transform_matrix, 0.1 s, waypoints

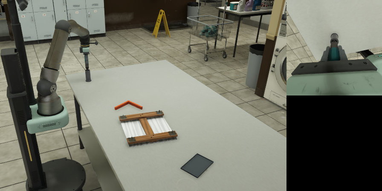R 379 440 168, 0 1 -100, -15 -99 -1, 27. Base. Camera -4 -1643 919, 34 82 -45, 92 -38 0
matrix: 0.989 -0.148 0.003 0.379 -0.148 -0.989 0.005 0.440 0.002 -0.006 -1.000 0.168; gripper: 0.027
base: 0.000 0.000 0.000

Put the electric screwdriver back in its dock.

matrix: 0.989 -0.149 0.003 0.379 -0.149 -0.989 -0.007 0.440 0.004 0.007 -1.000 0.157; gripper: 0.017
